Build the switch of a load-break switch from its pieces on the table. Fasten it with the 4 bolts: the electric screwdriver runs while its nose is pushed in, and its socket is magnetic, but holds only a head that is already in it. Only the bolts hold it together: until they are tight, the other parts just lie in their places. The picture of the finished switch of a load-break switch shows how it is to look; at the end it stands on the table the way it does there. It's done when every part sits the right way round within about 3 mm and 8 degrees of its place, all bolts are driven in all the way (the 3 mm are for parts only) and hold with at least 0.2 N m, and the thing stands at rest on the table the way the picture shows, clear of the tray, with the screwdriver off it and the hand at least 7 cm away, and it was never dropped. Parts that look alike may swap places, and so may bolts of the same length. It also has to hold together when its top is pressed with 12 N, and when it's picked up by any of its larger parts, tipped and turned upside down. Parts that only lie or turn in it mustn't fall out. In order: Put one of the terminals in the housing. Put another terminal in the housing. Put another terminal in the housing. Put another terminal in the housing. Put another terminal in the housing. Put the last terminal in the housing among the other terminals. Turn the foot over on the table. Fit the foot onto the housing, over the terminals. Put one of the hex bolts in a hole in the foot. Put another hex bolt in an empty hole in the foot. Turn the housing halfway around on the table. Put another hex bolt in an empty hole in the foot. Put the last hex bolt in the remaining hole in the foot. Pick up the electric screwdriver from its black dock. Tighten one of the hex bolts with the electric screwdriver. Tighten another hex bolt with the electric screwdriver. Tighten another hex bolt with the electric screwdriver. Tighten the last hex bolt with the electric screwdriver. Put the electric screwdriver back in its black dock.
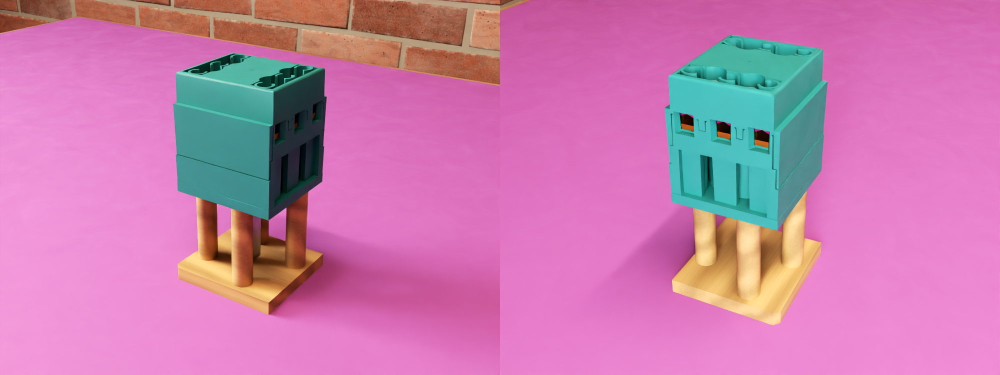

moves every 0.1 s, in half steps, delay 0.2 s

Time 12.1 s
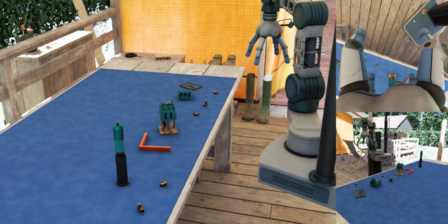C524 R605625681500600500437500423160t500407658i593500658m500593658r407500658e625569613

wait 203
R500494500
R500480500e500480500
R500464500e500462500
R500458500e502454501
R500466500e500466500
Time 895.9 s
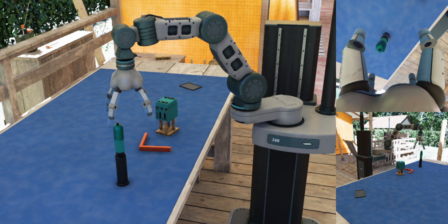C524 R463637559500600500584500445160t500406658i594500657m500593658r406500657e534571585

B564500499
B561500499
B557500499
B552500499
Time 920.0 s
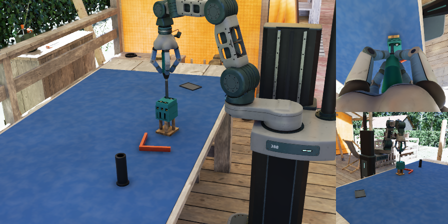C524 R495635676500600500513500401028t500479656i522500657m500526657r476500657e548564626

R500510500t499519490i463505474m494457470r541505471
R500512500t499519490i463505474m494457470r541505471
R500512500t499519490i463506474m494458470r541505471
Rt499519490i463506474m494458471r541505471
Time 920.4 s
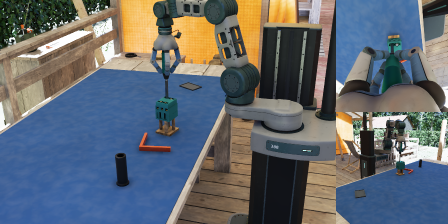C524 R495635676500600500513500401028t500479656i522500657m500526657r476500657e547564626

R500512500t499519490i464506474m494458471r541505471
Rt499519490i464506474m494458471r541505471
R500514500t499519490i464506475m494458471r541505471
Rt499519490i464506475m494458471r541505471
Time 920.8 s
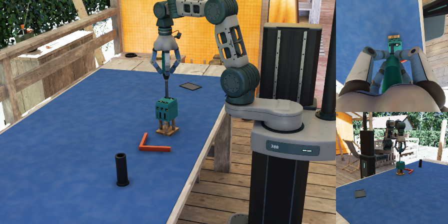C524 R495636676500600500513500401028t500479656i522500657m500526657r476500657e547564626

Rt499519490i464506475m494458471r541506471
Rt499519490i464506475m494458471r541506471
R500514500t499519490i464506475m494458471r541506471
Rt499519490i464506475m494458471r541506471
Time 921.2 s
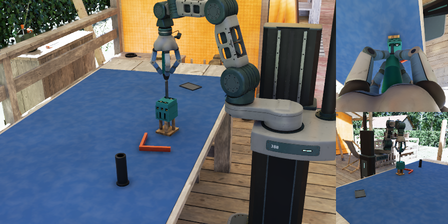C524 R495636676500600500513500401028t500479656i522500657m500526657r476500657e548564626

Rt499519490i464506475m494458471r541506471
R500514500t499519490i464506475m494458471r541506471
Rt499519490i464506475m494458471r541506471
R500514500t499518490i464506475m494458471r541506471
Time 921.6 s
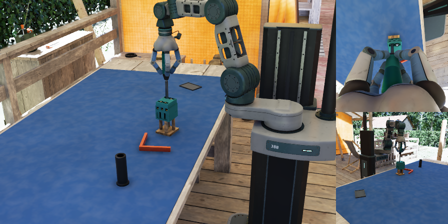C524 R495636676500600500513500401028t500479656i522500657m500526657r476500657e547564626

Rt499518491i464506475m494458471r541506471
R500514500t499518491i464506475m494458471r541506471
Rt498518491i464506475m494458471r541506471
R500514500t498518491i464506475m494458471r541506471
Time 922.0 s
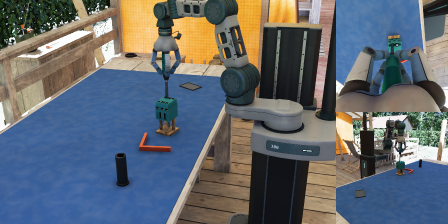C524 R495636676500600500513500401028t500479656i522500657m500526657r476500657e547564626

Rt498518491i464506475m494458471r541506471
R500514500t500526484i460500472m500459472r540500472
hold
R500514500
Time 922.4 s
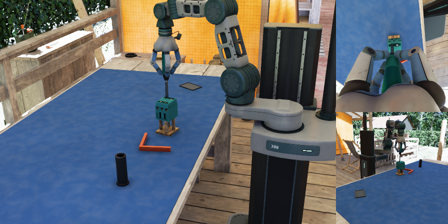C524 R495637676500600500513500401028t500479656i522500657m500526657r476500657e547564626

Rt500525484
hold
hold
hold
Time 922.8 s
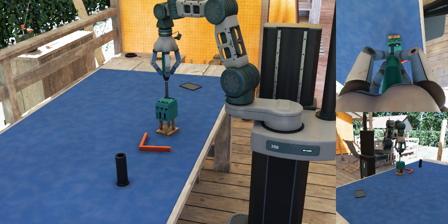C524 R495637676500600500513500401027t500480656i522500656m500526657r476500657e547564626

R500512500
hold
R500514500
Rt500525485
